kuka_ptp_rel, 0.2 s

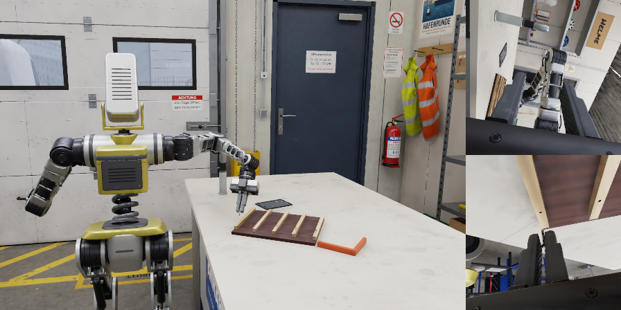R joints 89 31 105 129 -113 -57 61, -79 -436 833, -53 32 -79, -50 -86 -1, 6. L joints 22 29 -11 110 -65 71 35, 399 73 971, 0 -100 0, 0 0 100, 40. Torso joints 311. Base. Camera -1454 -124 1301, 96 -20 -17, -20 -98 0

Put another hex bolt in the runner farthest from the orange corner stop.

R: PTP_REL {A1 -0.67, A2 0.24, A3 1.89, A4 -0.40, A5 0.85, A6 0.96, A7 0.62}
R: GRIP(0.1)
